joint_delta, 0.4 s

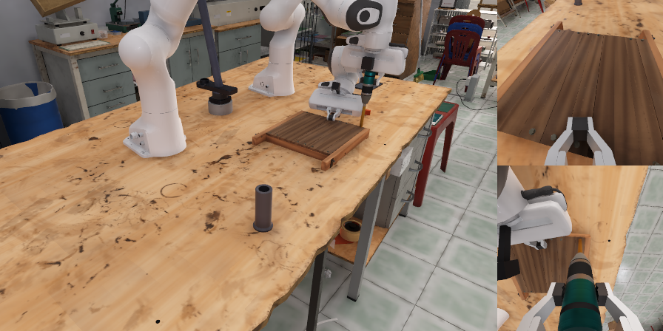R joints 26 34 23 93 -15 57 -37, 551 120 202, 0 -1 -100, 100 0 0, 35. L joints 1 26 18 144 111 49 8, 440 108 47, 15 -86 -49, -98 -17 0, 0. Camera 935 -1072 560, -51 70 -50, 80 59 0

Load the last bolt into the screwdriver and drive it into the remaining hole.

R499502499508498486501465 L501504499499500498499500
